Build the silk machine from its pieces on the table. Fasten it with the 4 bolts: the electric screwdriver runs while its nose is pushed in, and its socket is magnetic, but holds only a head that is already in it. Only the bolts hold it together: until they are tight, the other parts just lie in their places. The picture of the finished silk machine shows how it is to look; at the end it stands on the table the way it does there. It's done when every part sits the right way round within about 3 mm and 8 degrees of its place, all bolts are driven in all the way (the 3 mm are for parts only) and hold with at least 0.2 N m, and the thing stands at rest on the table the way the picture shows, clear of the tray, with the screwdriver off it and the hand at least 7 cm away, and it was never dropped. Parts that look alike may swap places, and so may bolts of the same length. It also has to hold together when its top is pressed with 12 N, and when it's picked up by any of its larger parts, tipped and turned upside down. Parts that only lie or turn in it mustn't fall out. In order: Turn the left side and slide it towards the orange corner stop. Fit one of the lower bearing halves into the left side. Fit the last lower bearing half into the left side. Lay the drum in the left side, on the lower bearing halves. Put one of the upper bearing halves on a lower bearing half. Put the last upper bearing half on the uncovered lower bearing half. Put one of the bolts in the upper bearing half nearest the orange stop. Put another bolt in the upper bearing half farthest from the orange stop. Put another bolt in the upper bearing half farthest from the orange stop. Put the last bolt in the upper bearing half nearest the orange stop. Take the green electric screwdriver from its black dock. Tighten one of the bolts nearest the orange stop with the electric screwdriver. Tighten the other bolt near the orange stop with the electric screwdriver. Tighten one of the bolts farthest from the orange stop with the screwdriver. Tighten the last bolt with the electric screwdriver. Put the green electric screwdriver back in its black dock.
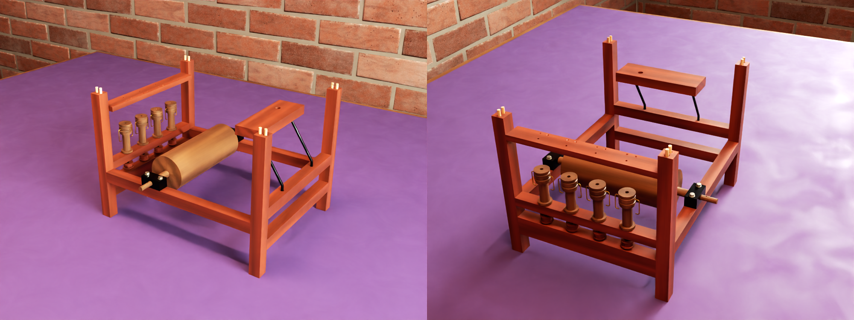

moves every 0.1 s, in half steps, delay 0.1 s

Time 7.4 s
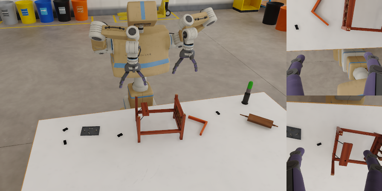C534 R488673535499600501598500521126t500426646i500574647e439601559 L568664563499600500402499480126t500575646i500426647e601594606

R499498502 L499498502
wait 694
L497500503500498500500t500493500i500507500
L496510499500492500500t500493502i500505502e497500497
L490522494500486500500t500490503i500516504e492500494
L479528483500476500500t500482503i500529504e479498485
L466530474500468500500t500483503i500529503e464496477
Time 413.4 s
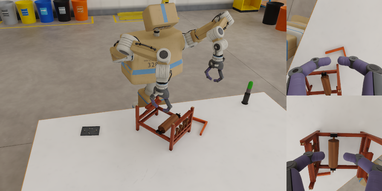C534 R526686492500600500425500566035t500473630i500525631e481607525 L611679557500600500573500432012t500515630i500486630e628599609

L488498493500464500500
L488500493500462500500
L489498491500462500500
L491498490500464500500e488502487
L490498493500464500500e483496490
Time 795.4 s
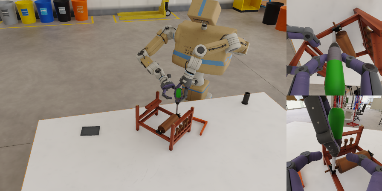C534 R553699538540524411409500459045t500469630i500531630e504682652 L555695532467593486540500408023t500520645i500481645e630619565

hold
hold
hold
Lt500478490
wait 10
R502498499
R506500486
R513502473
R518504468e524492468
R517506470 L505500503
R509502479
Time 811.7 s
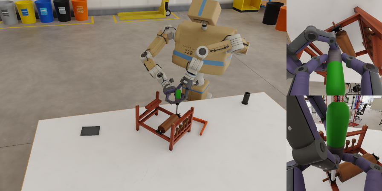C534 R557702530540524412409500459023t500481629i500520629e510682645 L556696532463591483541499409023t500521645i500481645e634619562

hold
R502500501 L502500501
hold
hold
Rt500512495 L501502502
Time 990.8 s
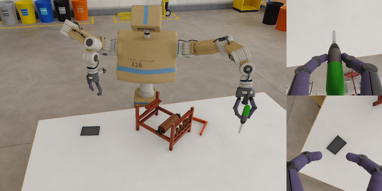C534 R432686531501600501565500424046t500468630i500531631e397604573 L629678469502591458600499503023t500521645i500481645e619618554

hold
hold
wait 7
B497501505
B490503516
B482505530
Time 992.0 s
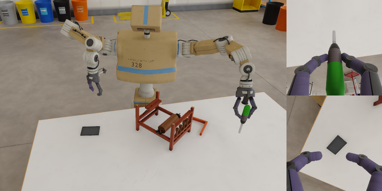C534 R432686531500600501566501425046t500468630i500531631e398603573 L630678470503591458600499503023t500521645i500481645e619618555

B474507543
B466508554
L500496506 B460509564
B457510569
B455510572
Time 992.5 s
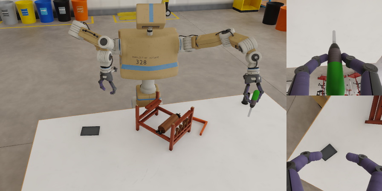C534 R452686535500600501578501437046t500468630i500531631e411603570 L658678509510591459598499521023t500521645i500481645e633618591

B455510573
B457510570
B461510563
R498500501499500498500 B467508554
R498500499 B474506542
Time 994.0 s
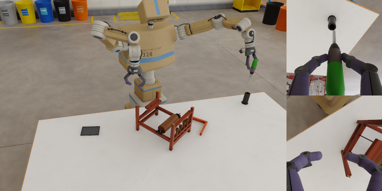C534 R490686552500600501595500468046t500468630i500531631e439603571 L691678598523591465585499553023t500521645i500481645e640618666

hold
hold
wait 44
L494502502
L494514502
L492528500
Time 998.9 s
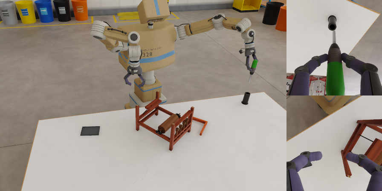C534 R490686552500600501595500468046t500468630i500531631e439603570 L691679598523591465585499553023t500521645i500481645e640618666

L492540500
L492542502
L492536502
L492522502
L494508502
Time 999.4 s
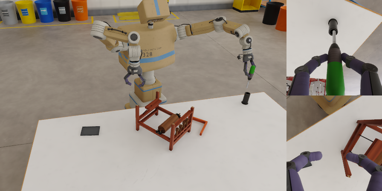C534 R490686552500600501595500468046t500468630i500531631e439603570 L690690598523591465585499553023t500521645i500481645e643624669

Li500532484
hold
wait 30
L498496501
L502500493
L506504486
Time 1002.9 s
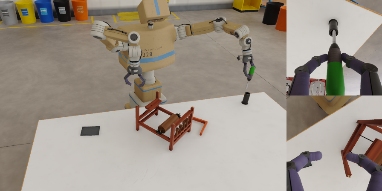C534 R490686552500600501595500468046t500468630i500531631e439603570 L690691598523591465585499553023t500521645i500481645e644624669

L507506481498502501500
L504508484
L502514493
L500522500
L498528501
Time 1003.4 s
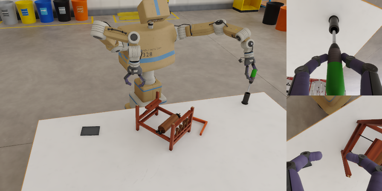C534 R490686552500600501595500468046t500468630i500531631e439603570 L692695594522591464585500552023t500521645i500481645e642627663

L498536501
L498544501
L496548501
L496544501
L497540503
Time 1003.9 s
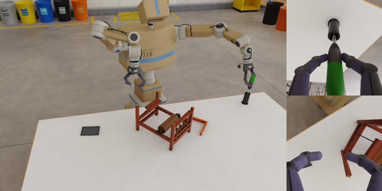C534 R490686552500600501595500468046t500468630i500531631e439603570 L692707593523591464585500552023t500521645i500481645e644634663

L495532504
L495522504
hold
hold
L496494501
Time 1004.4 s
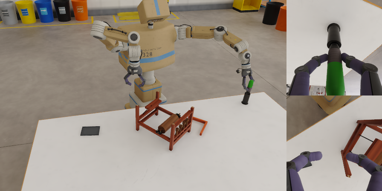C534 R490686552500600501595500468046t500468630i500531631e439603570 L692715593523590464585500552023t500521645i500481645e645638663

hold
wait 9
L497498503
L497500503
L497502503
L497502503500498500500
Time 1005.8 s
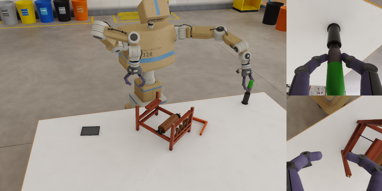C534 R490686552500600501595500468046t500468630i500531631e439603570 L692716593523590464585500552023t500521645i500481645e645639663

L495502504
L495502504
L497502503
L497502503
L495500504
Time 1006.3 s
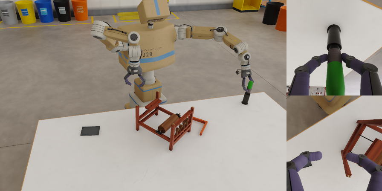C534 R490686552500600501595500468046t500468630i500531631e439603570 L692718593523590464585500553023t500521645i500481645e645640663

L497494503
hold
hold
hold
hold
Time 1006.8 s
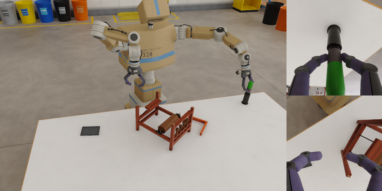C534 R490686552500600501595500468046t500468630i500531631e439603570 L692718593523590464585500553023t500521645i500481645e645640663

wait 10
L497496503t500486495i500520492
Lt500498499i500504499
Lt500502500i500498500
Lt500504500i500497500
hold
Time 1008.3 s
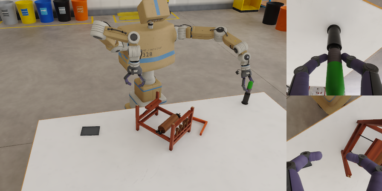C534 R490686552500600501595500468046t500468630i500531631e439603570 L692718593523590464585500553028t500523645i500479646e645640663

hold
Lt500506500i500492500
Lt500507500i500491500
Lt500506501
Li500496501
L495492504t500504501i500495501
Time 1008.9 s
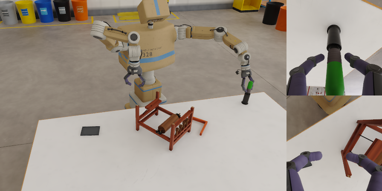C534 R490686552500600501595500468046t500468630i500531631e439603570 L692718593523590464585500553045t500531645i500470646e645640663

L491478511
L488460518t500507500i500493500
L483442521
L480430526t500508500i500492500
L481428528500500500500t500506500i500494500
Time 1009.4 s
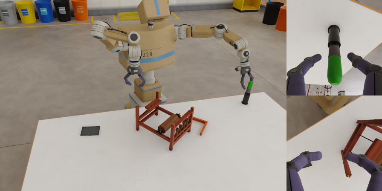C534 R490686552500600501595500468046t500468630i500531631e439603570 L690710596523590464585500553059t500538646i500463647e646635668

L483434528t500508500i500492500
L486450523t500506500i500493500
L490466515
L494482508
hold
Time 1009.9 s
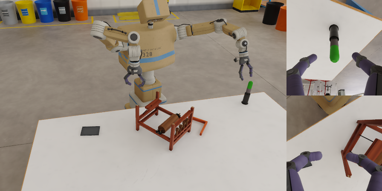C534 R490686552500600501595500468046t500468630i500531631e439603570 L687696602523590463585500553078t500548646i500453647e647628677

hold
hold
hold
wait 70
R495490505
R493478512
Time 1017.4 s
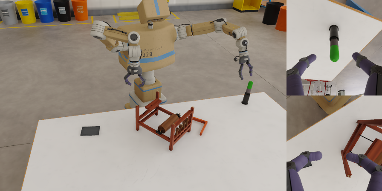C534 R490686552500600501595500468046t500468630i500531631e439603570 L687696602523590464585500553080t500548646i500452647e647628677

R487470527
R477466544
R477466542
R483466528
R491476513
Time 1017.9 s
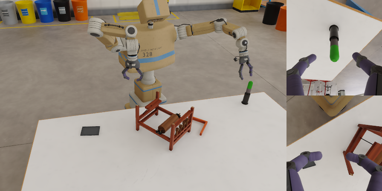C534 R486679559500600500595500468046t500468630i500531631e433601575 L687695602523590464585500553080t500548646i500452647e647628677

R497488505
hold
R496498501
hold
hold
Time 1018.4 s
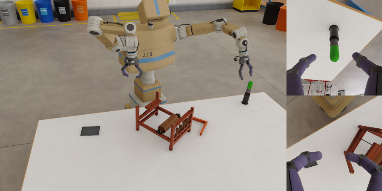C534 R485676561500600501595500468046t500468630i500531631e432599576 L687696602523590464585500553080t500548646i500452647e647628677

hold
hold
hold
hold
hold
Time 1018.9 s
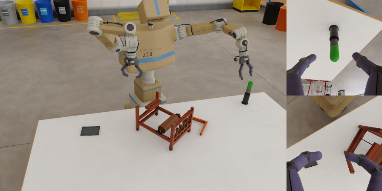C534 R485676561500600501595500468046t500468630i500531631e432599576 L687696602523590464585500553080t500548646i500452647e647628677

hold
hold
hold
hold
hold
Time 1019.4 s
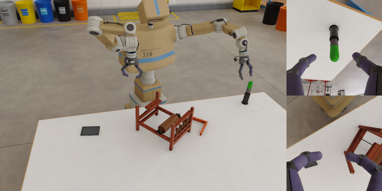C534 R485676561500600501595500468046t500468630i500531631e432599576 L687696602523590464585500553080t500548646i500452647e647628677

done
